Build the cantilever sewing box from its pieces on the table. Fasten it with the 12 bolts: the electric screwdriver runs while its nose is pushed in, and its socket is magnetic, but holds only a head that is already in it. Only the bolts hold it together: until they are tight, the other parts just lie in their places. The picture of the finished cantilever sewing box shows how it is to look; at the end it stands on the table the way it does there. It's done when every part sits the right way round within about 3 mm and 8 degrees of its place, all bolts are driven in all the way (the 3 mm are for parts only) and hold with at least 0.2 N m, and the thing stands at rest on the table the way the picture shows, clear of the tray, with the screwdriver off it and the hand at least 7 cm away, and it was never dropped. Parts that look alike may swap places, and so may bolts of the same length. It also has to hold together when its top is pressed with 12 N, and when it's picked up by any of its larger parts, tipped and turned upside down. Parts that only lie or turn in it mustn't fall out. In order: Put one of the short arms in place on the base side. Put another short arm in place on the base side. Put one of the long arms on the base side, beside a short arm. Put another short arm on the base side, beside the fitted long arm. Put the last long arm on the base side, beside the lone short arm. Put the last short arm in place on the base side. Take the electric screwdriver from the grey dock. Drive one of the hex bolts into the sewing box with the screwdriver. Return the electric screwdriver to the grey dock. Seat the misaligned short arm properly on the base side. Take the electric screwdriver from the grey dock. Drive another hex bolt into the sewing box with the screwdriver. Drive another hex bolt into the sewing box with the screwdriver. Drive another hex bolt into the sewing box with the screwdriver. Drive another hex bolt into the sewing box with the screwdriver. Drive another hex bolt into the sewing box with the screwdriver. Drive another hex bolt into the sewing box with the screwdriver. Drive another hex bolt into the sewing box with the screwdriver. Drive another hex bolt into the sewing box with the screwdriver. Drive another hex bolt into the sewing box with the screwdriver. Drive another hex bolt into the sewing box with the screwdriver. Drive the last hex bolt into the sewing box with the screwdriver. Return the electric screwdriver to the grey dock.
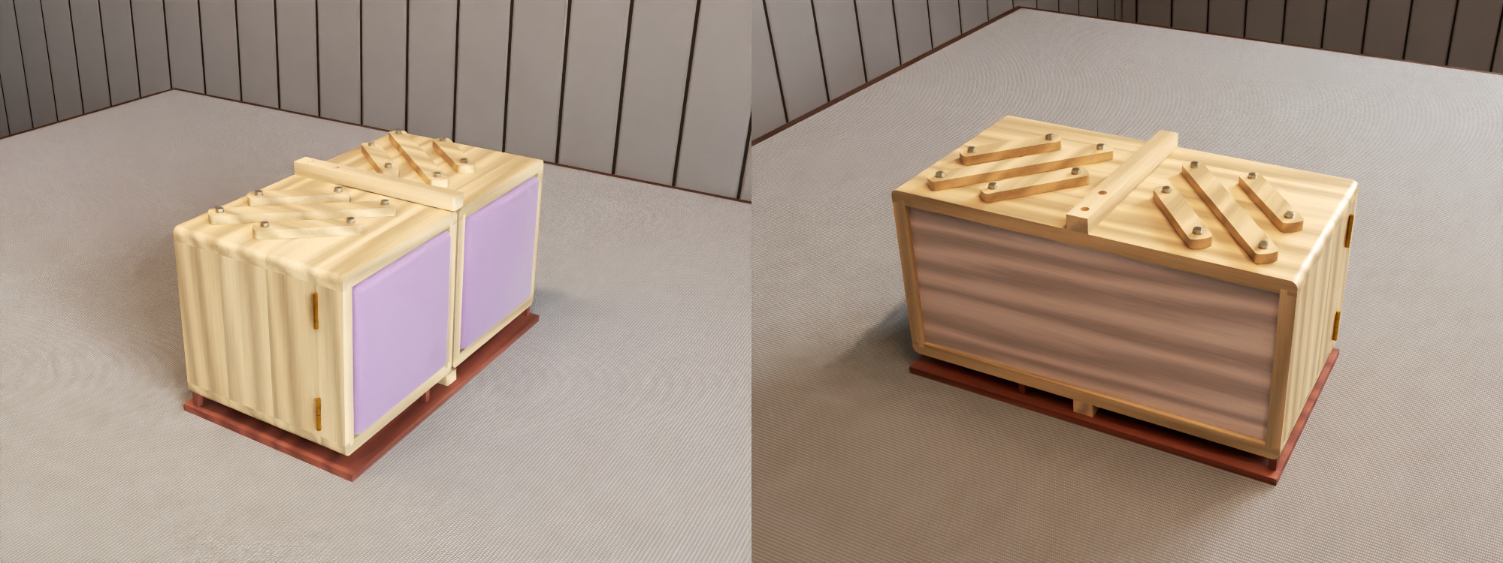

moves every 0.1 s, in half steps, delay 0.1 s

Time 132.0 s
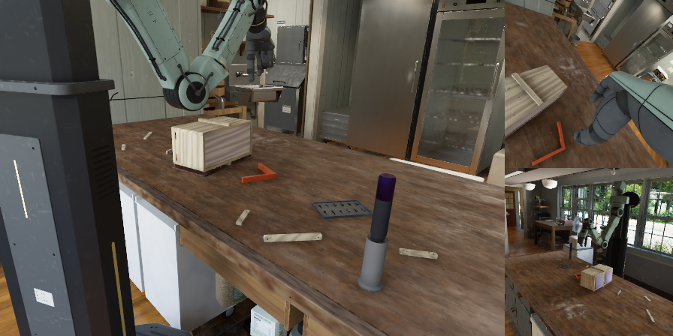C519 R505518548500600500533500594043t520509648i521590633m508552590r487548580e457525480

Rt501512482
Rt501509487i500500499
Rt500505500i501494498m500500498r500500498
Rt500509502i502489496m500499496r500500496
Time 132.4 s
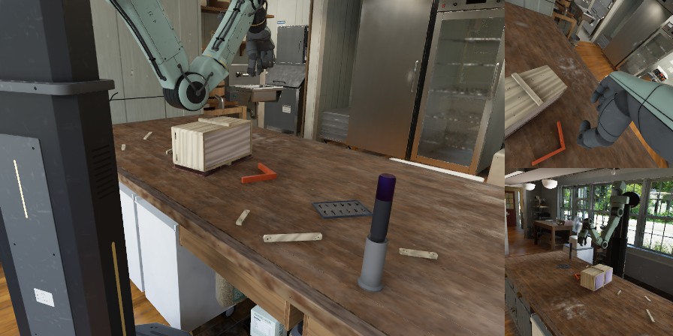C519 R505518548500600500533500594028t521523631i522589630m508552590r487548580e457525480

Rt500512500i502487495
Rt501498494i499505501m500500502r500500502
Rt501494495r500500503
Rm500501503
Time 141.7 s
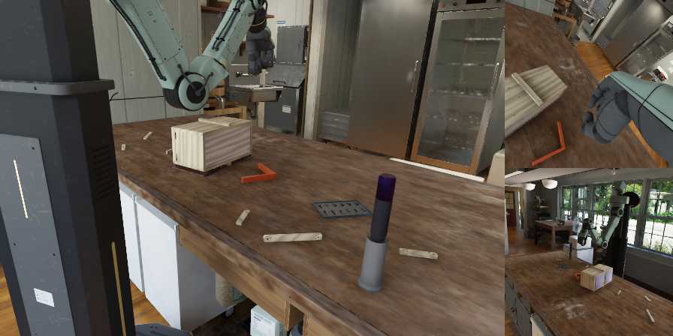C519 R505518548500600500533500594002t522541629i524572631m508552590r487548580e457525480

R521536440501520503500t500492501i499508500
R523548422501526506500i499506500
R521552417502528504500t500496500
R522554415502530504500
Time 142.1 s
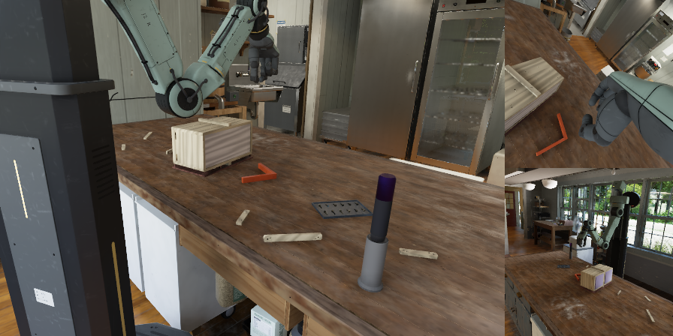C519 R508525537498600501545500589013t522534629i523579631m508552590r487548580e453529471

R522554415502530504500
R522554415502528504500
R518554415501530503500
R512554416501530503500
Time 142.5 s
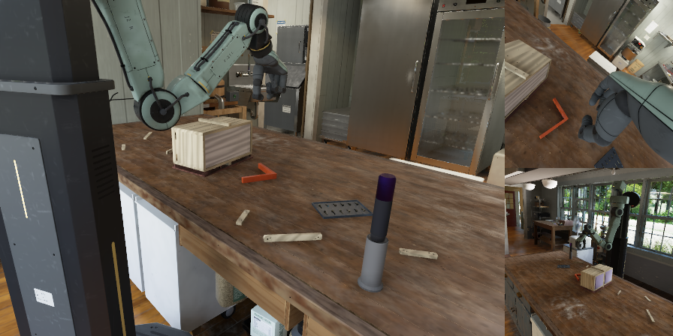C519 R513537518495600505564500577014t522532629i523580631m508552590r487548580e442535458

R508556415502530504500
R502556414502532504500
R496556415503532502500
R494556416502532501500
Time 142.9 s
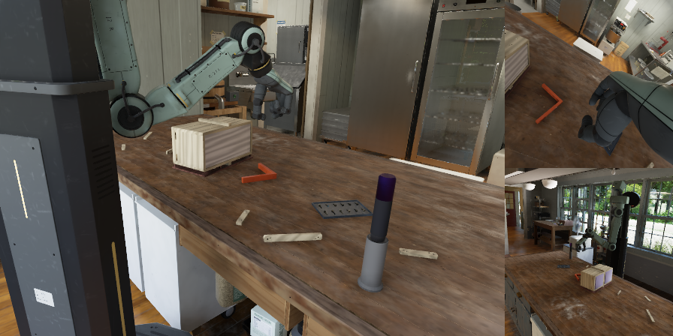C519 R515549499493599509580501560014t522532629i523580631m508552590r487548580e427537449

R491556416502532501500
R488556417503532502500
R485558418503532502500
R480562419502532501500
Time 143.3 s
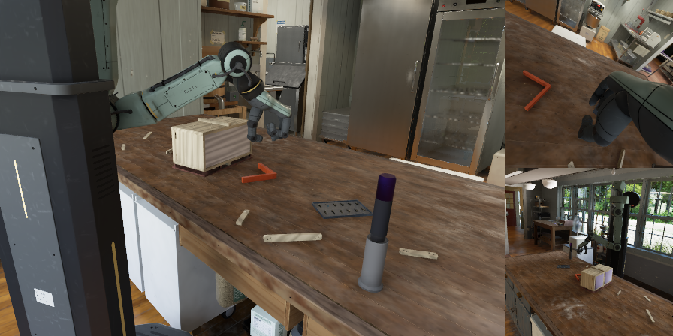C519 R513561480494599514592500539014t522532629i523580631m508552590r487548580e411536446

R476562421503534499500
R470562423504534500500
R468562423504534500500
R465564428503534499500
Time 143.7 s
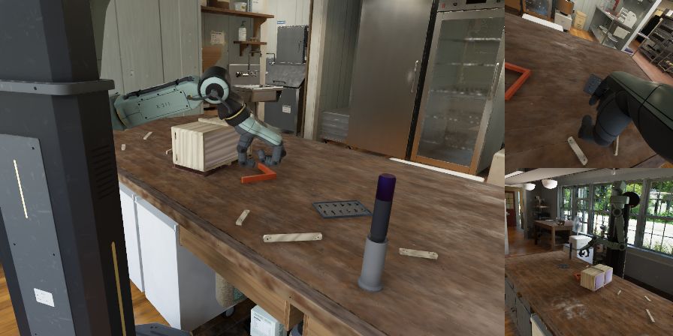C519 R507575463497598520599500514014t522532629i523580631m508552590r487548580e396534450

R458566431503534499500
R455562436503534499500
R455558444503532499500
R464546459502524501500
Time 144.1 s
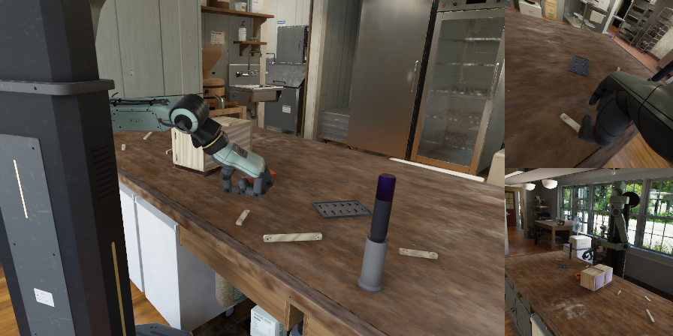C519 R498588448503597524599500488014t522532629i523580631m508552590r487548580e385530460

R478530475500516500500
R490514486498508499500
hold
hold
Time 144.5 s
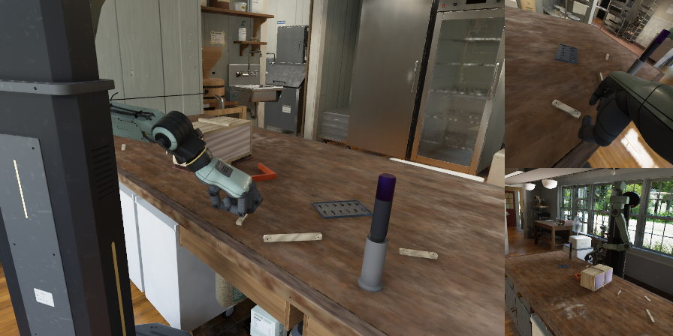C519 R493596442506597525597500475014t522532629i523580631m508552590r487548580e383527466

hold
hold
hold
hold
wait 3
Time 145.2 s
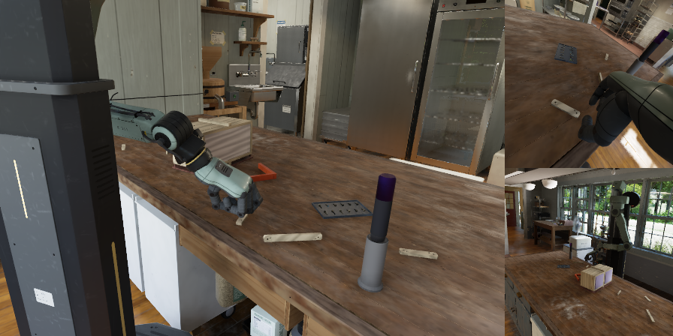C519 R493595442506597524597500475014t522532629i523580631m508552590r487548580e383527466

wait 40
R501496498497500501500
R508484491490500501500
R513476482483502501500
R519476477476502501500
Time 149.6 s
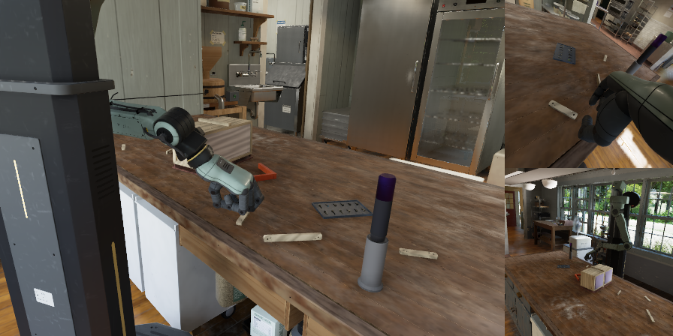C519 R494593440506598519597499475014t522532629i523580631m508552590r487548580e382527465

R527482472468500502500
R529490469464500501500
R529496469464502501500
R527500468466502502500
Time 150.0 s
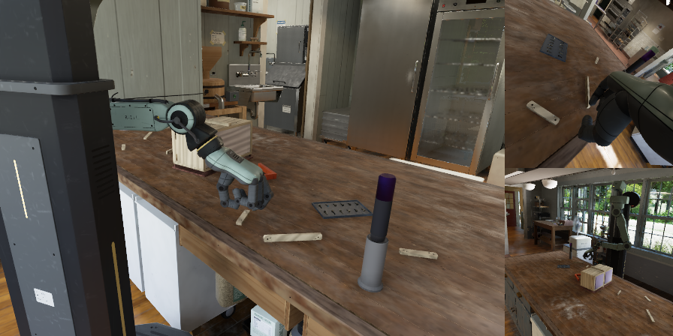C519 R500590432505600495597494475014t522532629i523580631m508552590r487548580e383529458

R527500468465502499500
R526502469465504499500
R526504469466504502500
R526516469466504502500
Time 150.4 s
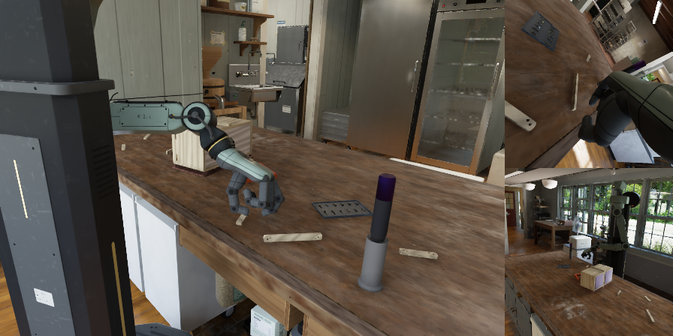C519 R506590424504595470596488475014t522532629i523580631m508552590r487548580e387531451

R527528472467504500500
R521536478472504499500
R515536483481502500500
R507522493490502501500
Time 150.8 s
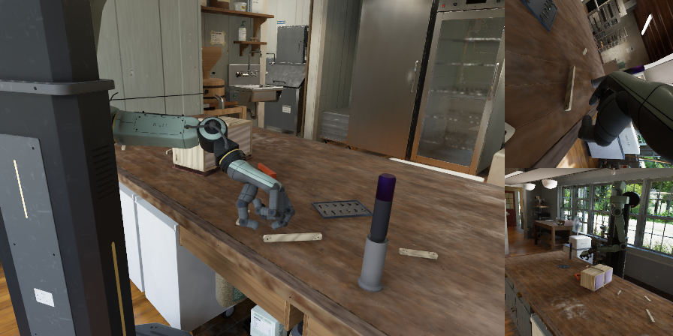C519 R511596417502586449596483476014t522532629i523580631m508552590r487548580e394533447

hold
R497500501
hold
hold
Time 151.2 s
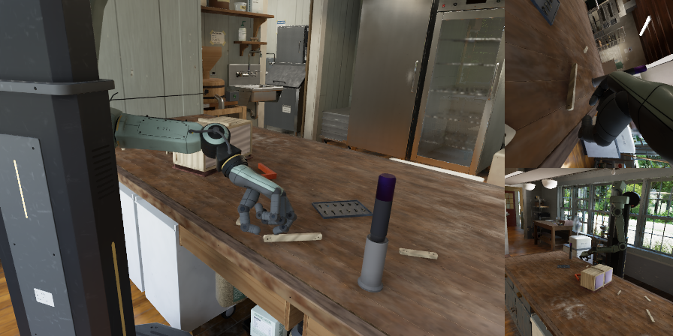C519 R511597417502585447595483475014t522532629i523580631m508552590r487548580e396534446

hold
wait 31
R500500507498500503500
R502500520494500510500
R504500531489502517500
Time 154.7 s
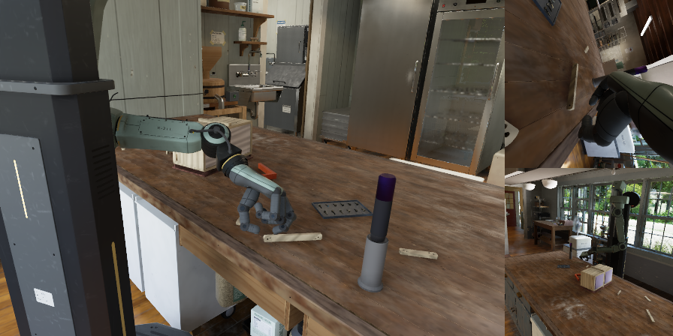C519 R511597418500584446596484476014t522532629i523580631m508552590r487548580e397534446

R503500537489502521500
R500500538489502521500
R500498533490502520500
R501498522493500515500
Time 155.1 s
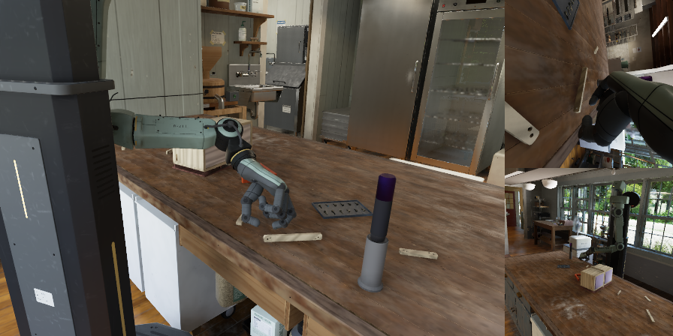C519 R511597425488578439597496475014t522532629i523580631m508552590r487548580e405536444

R499500509
hold
hold
hold
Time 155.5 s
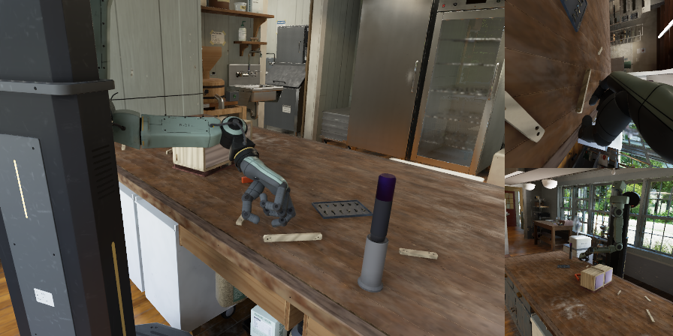C519 R511597427484576437597500476014t522532629i523580631m508552590r487548580e408536444

hold
hold
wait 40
R499496502503500499500
R494490506509500496500
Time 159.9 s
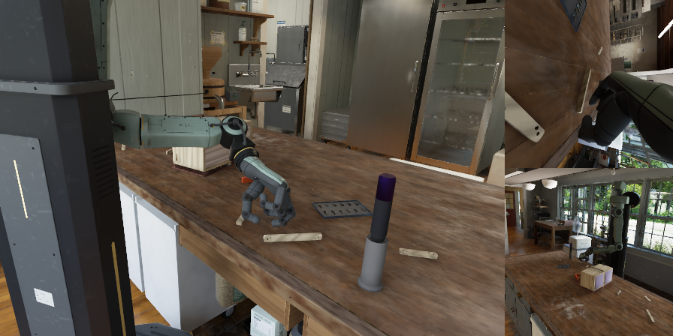C519 R511597427484576437597500476014t522532629i523580631m508552590r487548580e408536444

R490486513518502494500
R484482518528502494500
R480484521533502492500
R480490521534502491500
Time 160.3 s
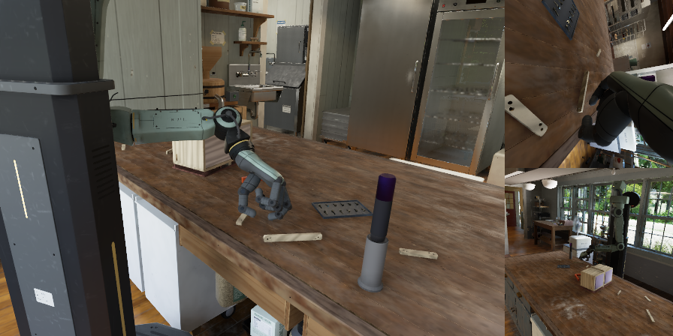C519 R508594431487586451597500475014t522532629i523580631m508552590r487548580e403535443

R479496522534500491500
R479498522534500491500
R479498522534502491500
R479498522535502489500
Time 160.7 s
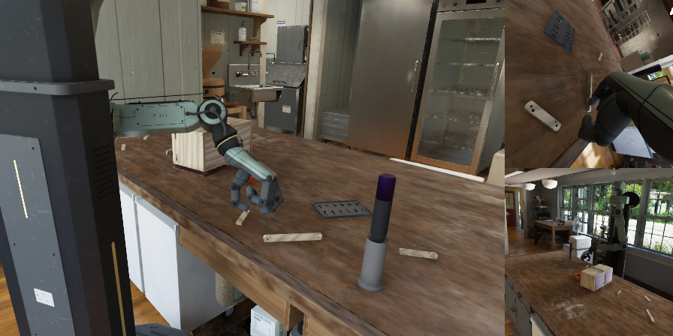C519 R504593437493597475597500474014t522532629i523580631m508552590r487548580e394533444

R480498521535502489500
R478500520536502492500
R477508521534502491500
R480522521534502491500
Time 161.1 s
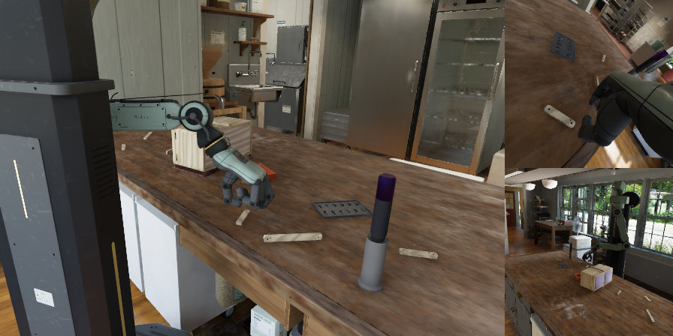C519 R499594443500600502596500472014t522532629i523580631m508552590r487548580e385530449

R483538520531502491500
R488552516524502492500
R492554509515500495500
R498538503507500497500
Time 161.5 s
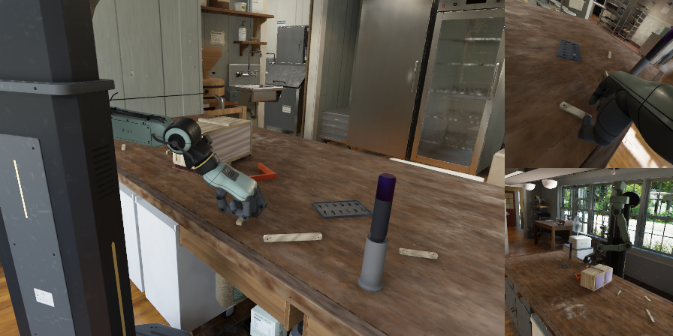C519 R496603448507597522596500471014t522532629i523580631m508552590r487548580e381528456

R499520502
R498512499
hold
R498504499
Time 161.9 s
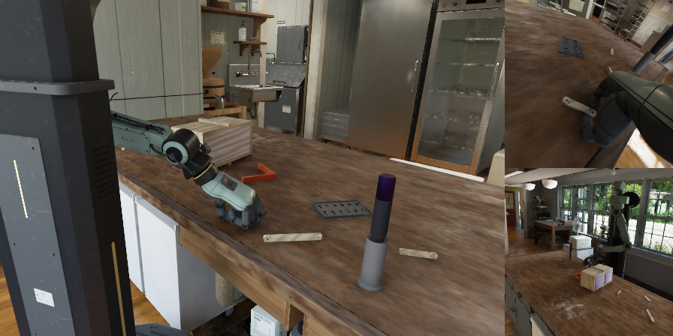C519 R496607448508597524596500471014t522532629i523580631m508552590r487548580e382528457

hold
hold
hold
hold
Ri500501500
hold
hold
hold
hold
hold
Rt499500501
hold
hold
hold
Rt498499501
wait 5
Rt499501500i500498500
R500502500t499504500i500495500
R500500500
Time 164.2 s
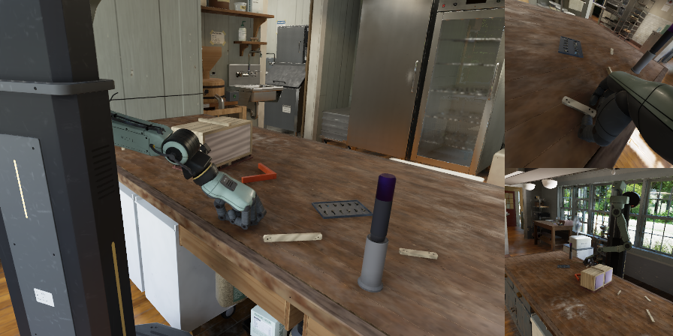C519 R496607448507597524596500471014t522533628i523580630m508552590r487548580e382528457

Rt500504500i501495500
R500500500i501495500
Ri500495500
Rt500502500i500495500
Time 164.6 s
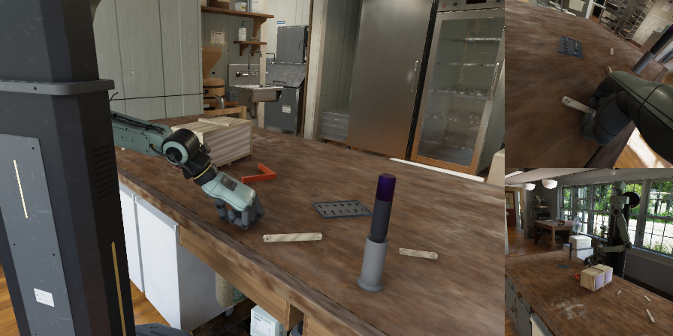C519 R496607448507597524596500471006t522538628i524573631m508552590r487548580e382528457

Rt500502500i500495500
Rt500503500i501495500
Rt500499499i500499499
Rt500501499i500498498m500500497r500500497
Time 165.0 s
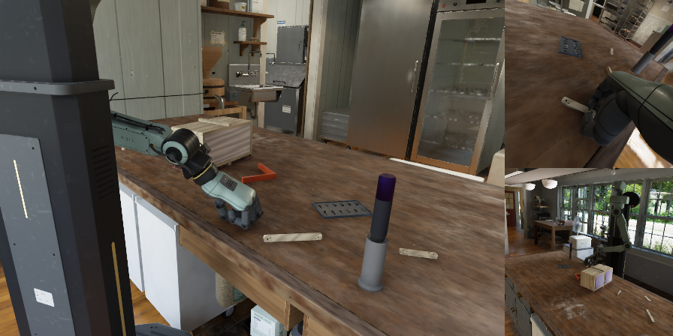C519 R496607448508597524596500471003t522539629i524569631m508552590r487548580e382528457

Rm500499496r500500496
Rt500504499i500497499
Rm500500496r500500497
Rm500500496r500500497
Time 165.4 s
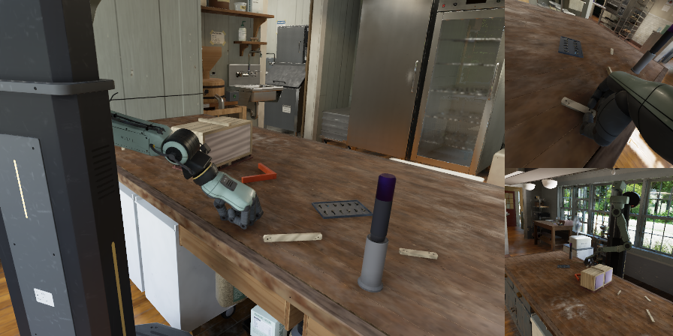C519 R496607448507597524596500471002t522539628i524569631m508551586r487548576e382528457

R500498500r500501497
R500494500m500501497r500501497
R500484500t501503499r500501498
R500478500m500501498
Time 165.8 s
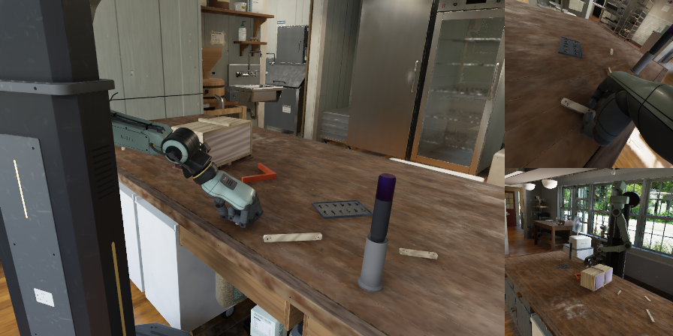C519 R496606448507597524596500471002t522539628i524569631m508552581r487549572e381528457

R500478500
R500482500
R500488500
hold
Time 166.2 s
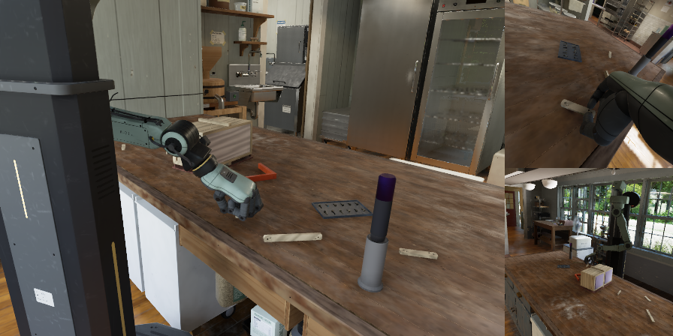C519 R496601448508597524596500471003t522539628i524569631m508553580r487550571e380528457

hold
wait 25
R504498500497498501500
R513492501493498503500
R527484503485496505500
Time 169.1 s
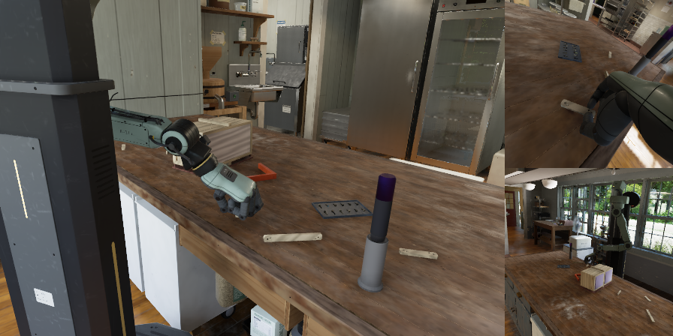C519 R496601448507597523596500472003t522539628i524569631m508553580r487550571e380528457

R540474504476494508500
R546472505470494510500
R548476506467494508500
R543484506465492507500
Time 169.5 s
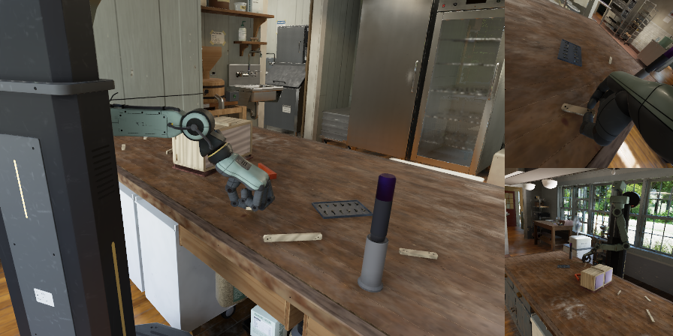C519 R504596448501600507597500475002t523539628i524569631m508553580r487550571e387531448

R541492507467492508500i501496499
R536496506467492508500
R532496506465492507500
R522496507466492505500
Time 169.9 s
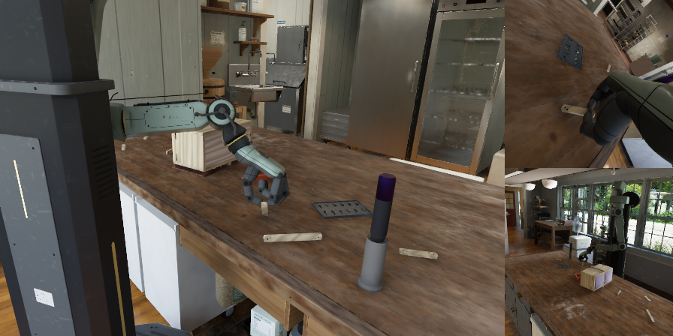C519 R513594448496598481598500481002t523539629i525568631m508553580r487550571e400535443

R516494508466492505500i500497498
R512492507466492505500
R510492506466494505500
R510494506466494505500
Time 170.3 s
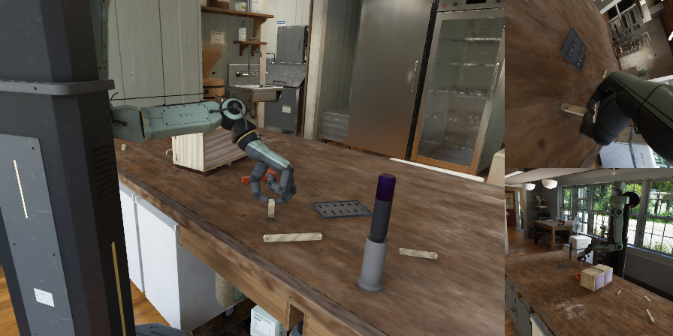C519 R517592448495589455599499487002t523539629i524568631m508553580r487550571e409536443

R510494506466492505500
R507494504466492505500
R502492504466492502500
R493492503466492502500
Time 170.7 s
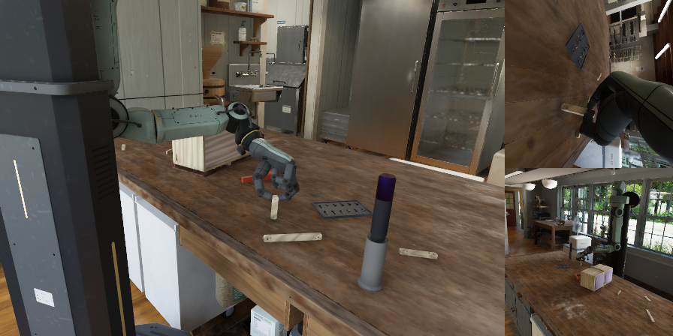C519 R519590449495574433600500493002t523539629i524568631m508553580r487550571e416537445

R486494503466492502500
R481494504466494502500
R476492504466494502500
R475492503467492500500
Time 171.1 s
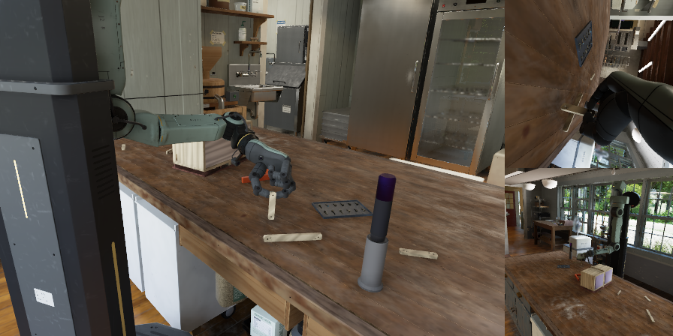C519 R516587449499554416600500499002t523539629i524568631m508553580r487550571e419537445

R474492500465492499500
R474494500465494499500
R475498503469494500500
R480510506478496501500
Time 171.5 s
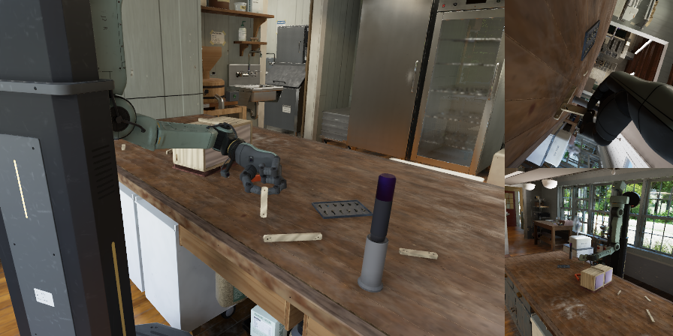C519 R511584449505530405600499505002t523539629i524568631m508553580r487550571e419537445

R490528508
R497532520504500500500
R499526532518500502500
R498518537527502503500
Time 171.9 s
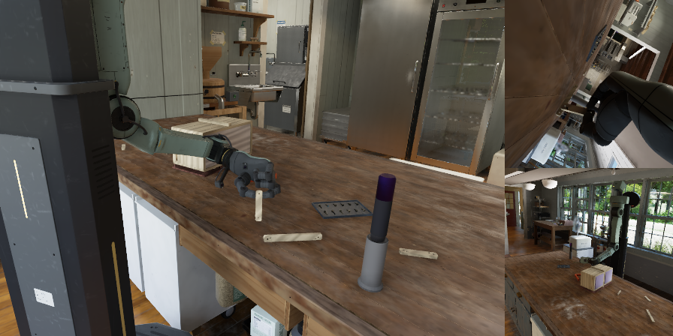C519 R508588451507522403600500507002t523539629i524568631m508553580r487550571e421537447

R497516531534502502500
R496520526537500502500
R496526521536500503500
R497530520536500503500
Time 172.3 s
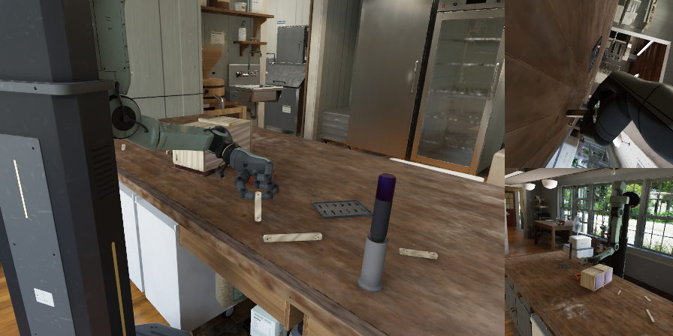C519 R508593459506544410600500506003t522539629i524568631m508553580r487550571e420537446

R499534521535500501500
R498532518531500500500
R500528512525500501500t500502500i501498500
R500518504516500501500i500498500
